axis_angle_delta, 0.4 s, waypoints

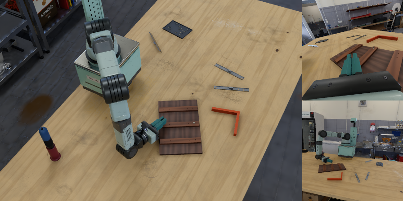R 354 -115 57, 24 96 -12, 97 -24 0, 5. Camera 917 -1001 1465, -37 53 -77, 86 51 -6

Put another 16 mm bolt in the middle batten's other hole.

position: 0.2 0.0 -0.6; gripper: 0.4
